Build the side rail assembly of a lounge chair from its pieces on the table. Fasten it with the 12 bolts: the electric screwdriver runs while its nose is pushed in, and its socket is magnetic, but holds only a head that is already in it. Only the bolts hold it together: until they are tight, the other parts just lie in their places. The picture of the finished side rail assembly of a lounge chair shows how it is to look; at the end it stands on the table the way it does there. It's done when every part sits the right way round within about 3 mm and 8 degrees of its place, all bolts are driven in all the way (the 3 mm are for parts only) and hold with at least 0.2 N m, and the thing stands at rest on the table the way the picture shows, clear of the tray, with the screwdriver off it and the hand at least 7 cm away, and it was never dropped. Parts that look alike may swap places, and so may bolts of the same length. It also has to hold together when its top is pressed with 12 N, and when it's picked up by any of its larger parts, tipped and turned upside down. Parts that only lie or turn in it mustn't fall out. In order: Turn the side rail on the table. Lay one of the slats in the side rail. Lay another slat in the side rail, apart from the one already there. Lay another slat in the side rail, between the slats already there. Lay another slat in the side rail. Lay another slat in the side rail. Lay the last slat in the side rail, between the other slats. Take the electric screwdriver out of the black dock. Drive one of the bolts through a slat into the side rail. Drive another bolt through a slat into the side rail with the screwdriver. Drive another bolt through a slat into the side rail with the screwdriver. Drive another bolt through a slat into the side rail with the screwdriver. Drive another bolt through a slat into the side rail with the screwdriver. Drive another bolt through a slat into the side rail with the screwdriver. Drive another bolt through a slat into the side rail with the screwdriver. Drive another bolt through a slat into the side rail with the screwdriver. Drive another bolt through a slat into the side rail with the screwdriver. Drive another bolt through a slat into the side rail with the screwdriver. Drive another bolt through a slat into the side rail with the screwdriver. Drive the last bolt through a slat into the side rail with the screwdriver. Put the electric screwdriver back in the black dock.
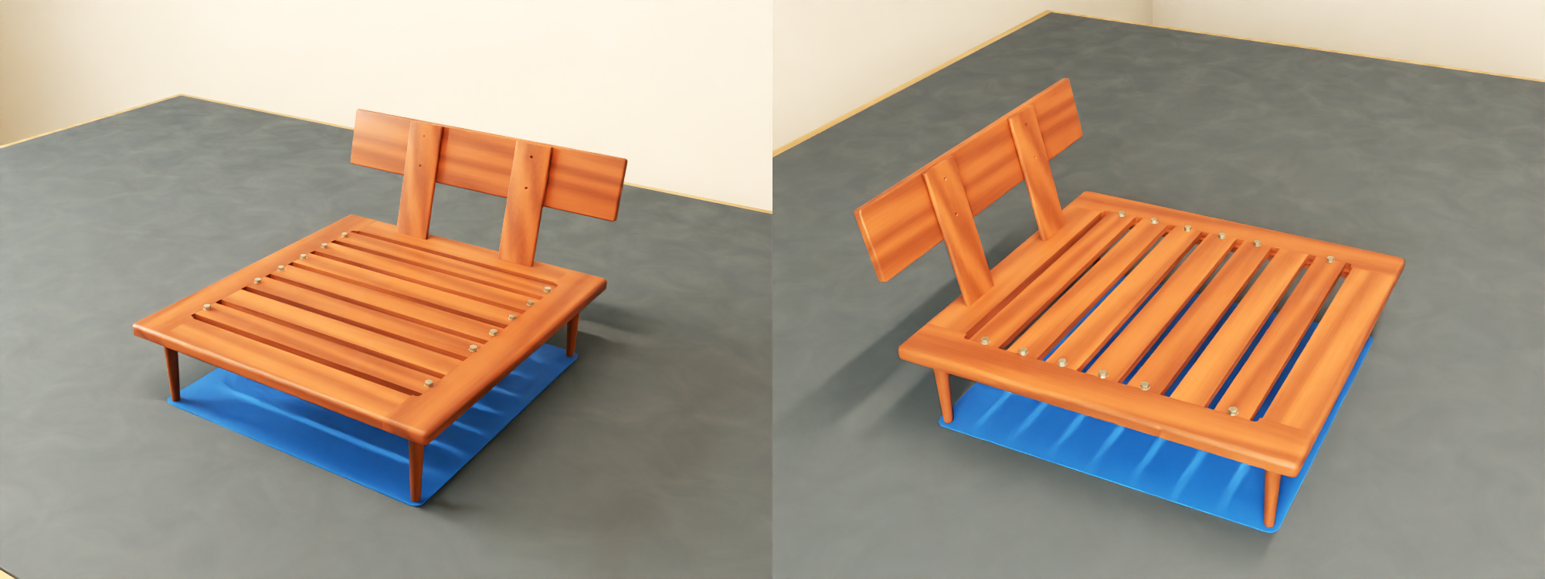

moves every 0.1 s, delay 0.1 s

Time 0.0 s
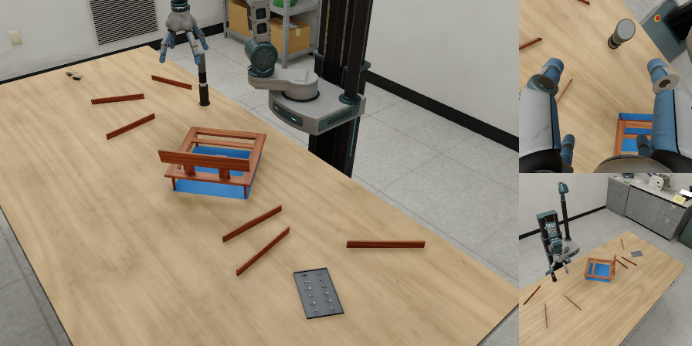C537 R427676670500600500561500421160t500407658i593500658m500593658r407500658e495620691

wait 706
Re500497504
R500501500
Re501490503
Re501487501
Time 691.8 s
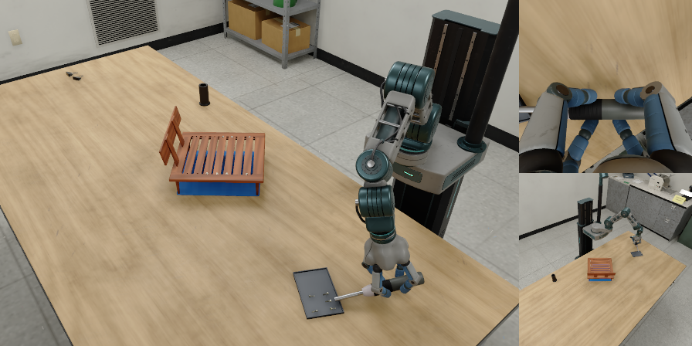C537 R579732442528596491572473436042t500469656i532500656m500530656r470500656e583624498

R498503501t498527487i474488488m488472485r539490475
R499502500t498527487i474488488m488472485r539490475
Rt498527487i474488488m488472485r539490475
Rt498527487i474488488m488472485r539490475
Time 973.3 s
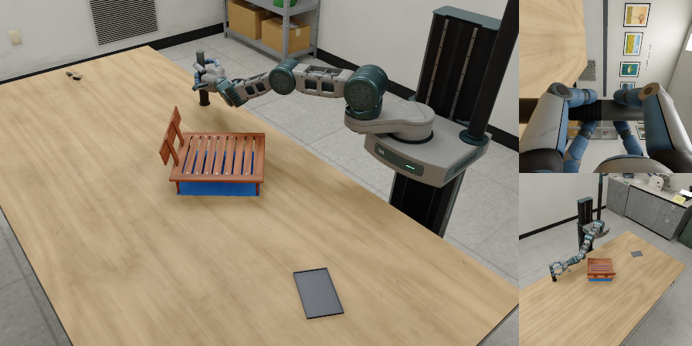C537 R438706697447500585559429537042t500470656i530500656m500531656r470500656e519670604

Ri462494477m498463478r541494473
R500500499i462494477m498463478r541494473
Ri462494477m498463478r541494473
Ri462494477m498463478r541494473
Ri462494477m498463478r541494473
Rt500523490i463496478m498464479r540496475
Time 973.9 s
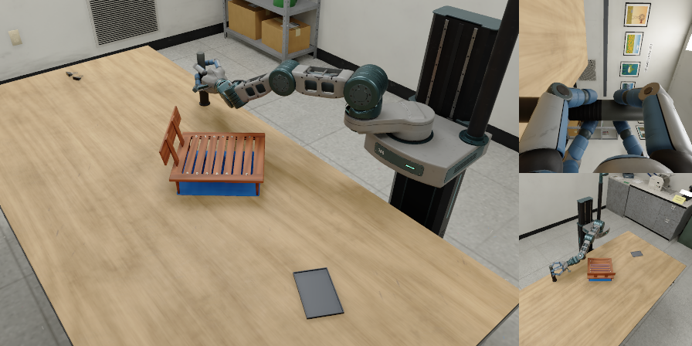C537 R439707697447500585559428537044t500469657i531500656m500532656r469500657e519671604

Rt500511496i481497492m499482492r521497491
Rt500499500i501500500m500501500r499500500
Rt500498500i502500500m500502500r498500500
R500500500t500496500i504500500m500504500r496500500
Rt500488500i512500500m500512500r488500500
Rt500479500i521500500m500521500r479500500
R500501500i519500500r480500500
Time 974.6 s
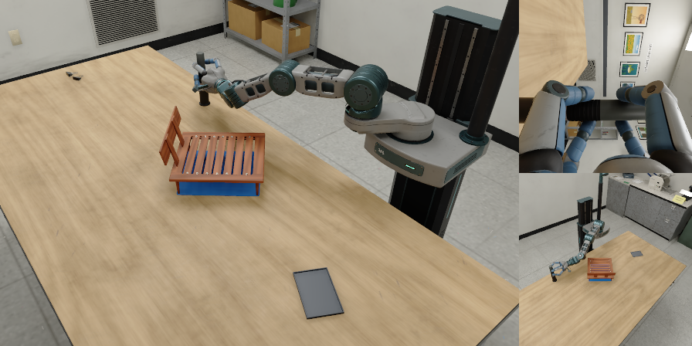C537 R438707696447500585559429537068t500456657i542500657m500543657r457500657e519671604

R500500500500501500500t500492500i510500500m500509500r490500500
Rr498500500
Ri499500501m500499501
R504500496
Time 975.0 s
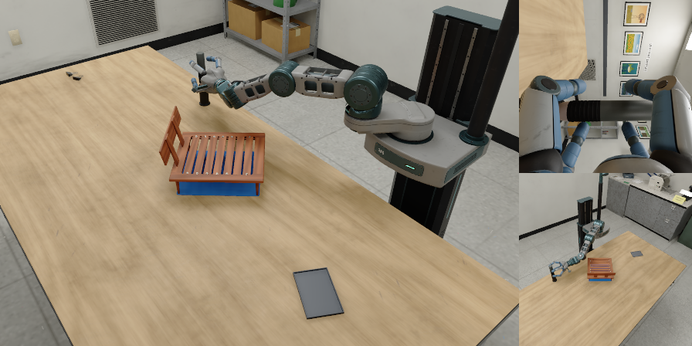C537 R438707696448500585560429536085t500448657i552500657m500552657r447500657e519671604

R508500489t500498501i502500501m500502501r499500501
R512498479t500496500i504500500m500504500r497500500
R517496472t500499500i502500500m500502500r499500500
R518487470t500494500i506500500m500506500r494500500
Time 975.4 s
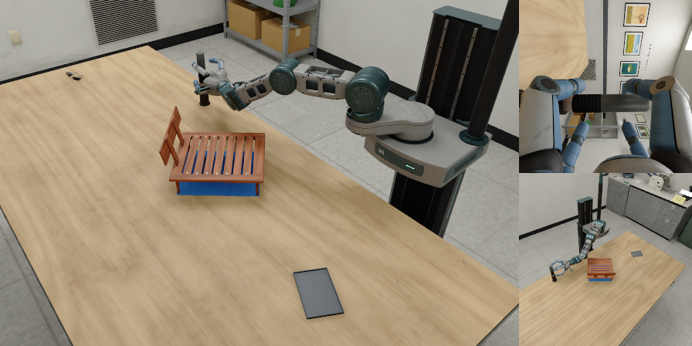C537 R443706689447500585560428537090t500445657i554500658m500554658r446500657e520665598

R516475472
R514468476
R512468480
R511473483
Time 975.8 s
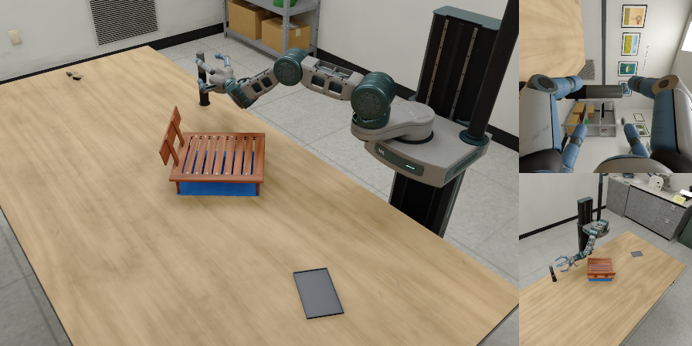C537 R448696679447500585559429537099t500441657i558500658m500558658r441500658e522655591

R510478486
R508483490
R505488493
R503493497
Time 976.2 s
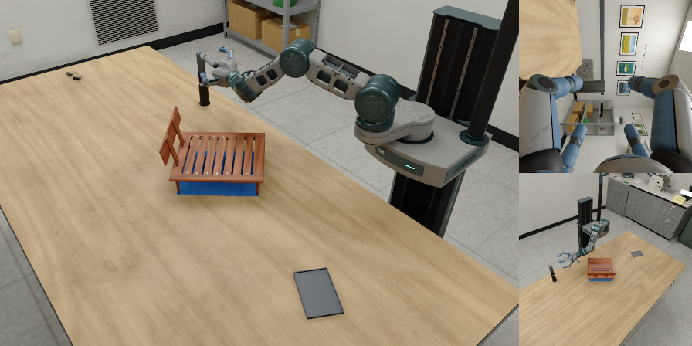C537 R452688674448500585560429537099t500440657i559500658m500559658r441500658e526645585

hold
hold
hold
hold
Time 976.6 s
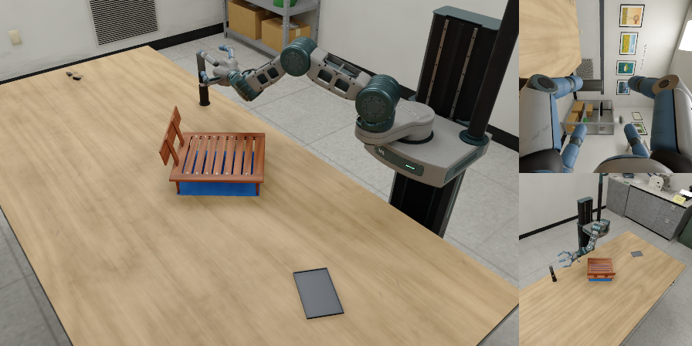C537 R453687673448500585560428536099t500440657i559500658m500559658r441500658e527643584

hold
hold
hold
hold
